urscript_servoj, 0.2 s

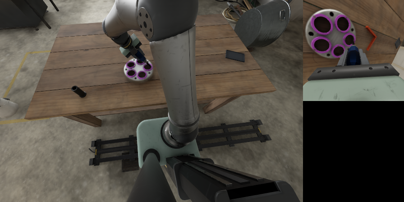R joints -30 22 0 102 -32 66 26, 508 145 168, 17 -47 -87, 30 -82 50, 33. Torso joints 403. Base. Camera -9 143 631, 40 -5 -91, -13 -99 0
servoj([-0.5205, 0.3849, 0.0048, 1.7786, -0.5648, 1.1484, 0.4602])
rq_move(178)
set_torso([0.403])
set_base([0.000, 0.000, 0.0000])

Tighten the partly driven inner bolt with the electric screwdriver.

servoj([-0.4243, 0.3643, 0.0361, 1.7196, -0.4164, 1.1397, 0.3034])
rq_move(201)
set_base([0.000, 0.000, 0.0002])
